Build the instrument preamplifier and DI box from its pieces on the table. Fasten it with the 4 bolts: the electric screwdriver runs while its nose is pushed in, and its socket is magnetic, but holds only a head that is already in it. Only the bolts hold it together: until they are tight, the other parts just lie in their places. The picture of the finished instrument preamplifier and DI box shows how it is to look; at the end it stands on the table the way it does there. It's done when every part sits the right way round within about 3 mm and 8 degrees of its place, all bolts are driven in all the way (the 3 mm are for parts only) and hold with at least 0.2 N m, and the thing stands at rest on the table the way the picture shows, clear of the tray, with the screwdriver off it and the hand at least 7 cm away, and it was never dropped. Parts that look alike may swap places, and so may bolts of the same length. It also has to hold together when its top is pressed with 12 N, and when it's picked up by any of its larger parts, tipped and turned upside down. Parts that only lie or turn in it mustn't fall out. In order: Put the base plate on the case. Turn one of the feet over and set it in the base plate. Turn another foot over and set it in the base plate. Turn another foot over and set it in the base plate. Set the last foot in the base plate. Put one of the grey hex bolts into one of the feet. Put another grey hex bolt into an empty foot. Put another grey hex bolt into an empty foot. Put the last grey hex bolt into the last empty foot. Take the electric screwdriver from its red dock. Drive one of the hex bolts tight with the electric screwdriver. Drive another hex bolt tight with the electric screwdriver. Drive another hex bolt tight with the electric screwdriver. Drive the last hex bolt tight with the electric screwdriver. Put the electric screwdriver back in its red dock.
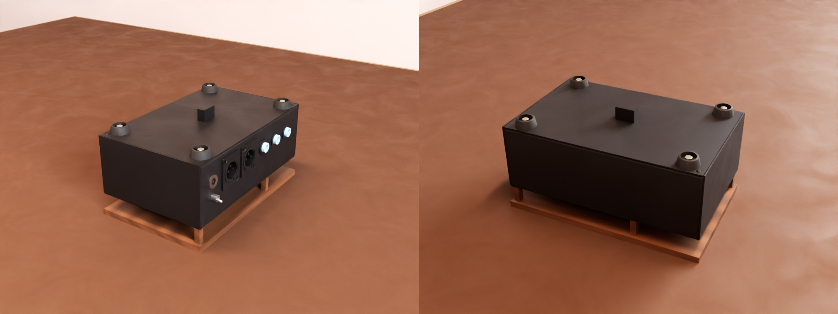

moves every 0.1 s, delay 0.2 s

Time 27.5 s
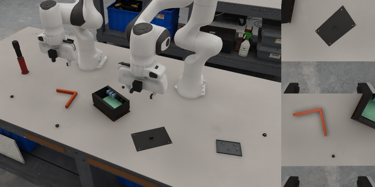C538 R401662512501600499591498460080e413567622 L500660445499600500592501461080e566568538

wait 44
L500500500500500500494
L501504501500498500500
L504511501500496500483
L508522503500492500500
L511533504500488500484
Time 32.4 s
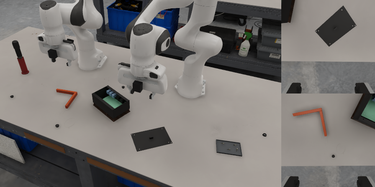C538 R401662512501600499591498460080e413567622 L500661445499600500593501463067e566568538

L513542506500484500500
L513547505500482500491
L512548505500482500500
L511550506500482500500
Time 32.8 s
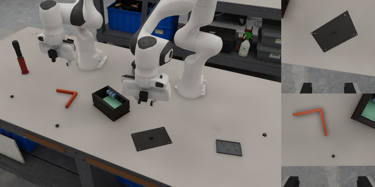C538 R401662512501600499591498460080e413567622 L505676447499600500598501481038e565568535

L510550505500482500500
L510550505500482500500
L509547504500483500500
L507543503500485500503
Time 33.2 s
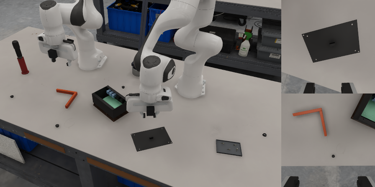C538 R401662512501600499591498460080e413567622 L510697449499600501600501509036e561571527

L505536503500489500500
L503526502499493500500
L501517500
L500512500500500500495
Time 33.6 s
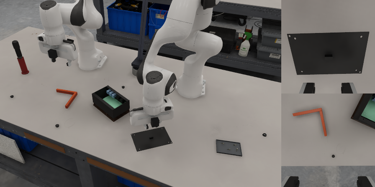C538 R401662512501600499591499460080e413567622 L513714450499600501596501529039e555576515

L500508500500500500500
L500504500
L500502500
L500501500
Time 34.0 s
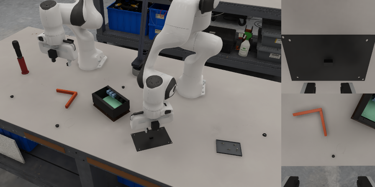C538 R401662512501600499591498460080e413567622 L513718450499600501595501530034e552578511

hold
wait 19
L500503500
L500510500
L500517501
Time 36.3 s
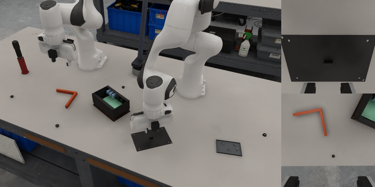C538 R401662512501600499591498460080e413567622 L513719450499600501595501530034e552579511

L500522502
L500523501
L501520501
L500514501
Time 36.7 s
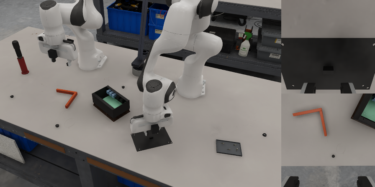C538 R401662512501600499591498460080e413567622 L513725451499600501595501530034e549582507

L500509500
L500506500
hold
hold
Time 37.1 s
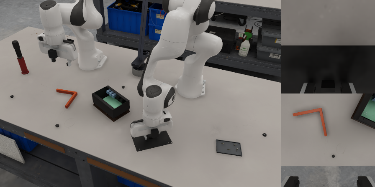C538 R401662512501600499591498460080e413567622 L513732451499600501595501530034e547586502

L500500499500500500466
L500500500
L500500500
hold
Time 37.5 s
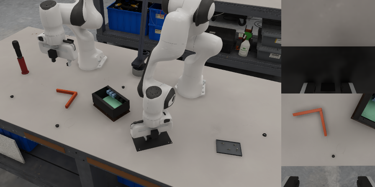C538 R401662512501600499591498460080e413567622 L513732451499600501595501530034e546586502

hold
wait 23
R497501501501499500496 L500496500
R490502502502497501500 L500489500
R480505505503495502488 L498479501499501500500
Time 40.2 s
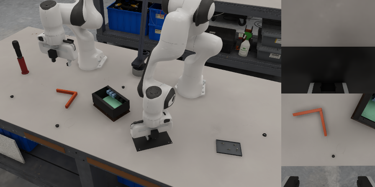C538 R401662512501600499591498460080e413567622 L513732451499600501595501530017e546586502

R469509507505492503500 L495469504500503500500
R460512509506489503490 L489464510500507500500
R454514511508487504500 L483463518500512500500
R453516512508486504489 L477464525500516499500
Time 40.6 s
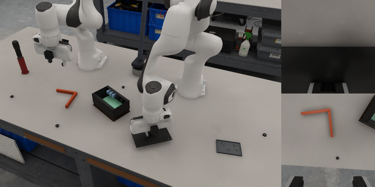C538 R393664513498600504594503467068e412567620 L512725452499600500596501528017e549582507

R453518511509487504500 L473464528501518499500
R453520511509487504492 L470466530501519500500
R454522511509487504500 L469468531501519500500
R455524510509487503494 L468470533501519500500
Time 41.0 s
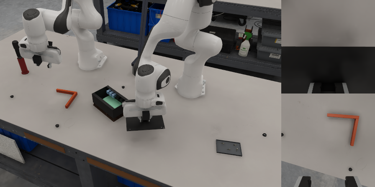C538 R373671518492599515599510487047e408567613 L503709461500600500600500507017e554574521

R456526509509487502500 L467472533501519500500
R457528510510487502497 L465475534501520500500
R458529510510487502500 L464478535500520500500
R459530509510487502500 L464480535500519500500
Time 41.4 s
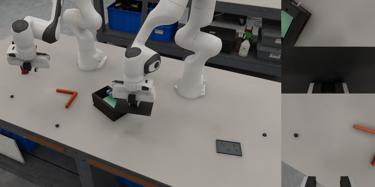C538 R354681522484595526599514509033e402569603 L489697475500600501598501479017e558570533

R459531509510488502500 L464483536501519500500
R461532509511488501500 L465486536501519500500
R461533509511488501500 L466490535500518500500
R462534507511488501503 L470492530500515501500
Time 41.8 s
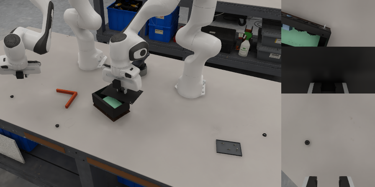C538 R336693526476590536595513529030e393574591 L474688490500600501588500452017e558569539

R462535508511488500500 L478495523501512501500
R466535507511489500500 L485497516501508500500
R469534507510490500495 L490498511500505500500
R476529505508492500500 L494498507500503500500
